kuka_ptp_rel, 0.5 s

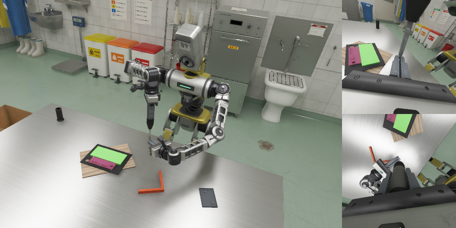R joints 114 9 -89 64 -70 104 -76, 487 -27 347, 0 0 -100, -72 -69 0, 38. L joints 62 16 -59 50 -48 87 -91, 490 -15 165, -41 -88 -23, -91 42 0, 2. Torso joints 364. Base. Camera 1355 479 986, -77 -35 -53, -46 89 9

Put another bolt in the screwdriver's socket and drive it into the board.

R: GRIP(27.7)
L: PTP_REL {A1 -3.07, A2 -3.96, A3 3.73, A4 -8.40, A5 5.56, A6 4.78, A7 -5.56}
L: GRIP(2.3)
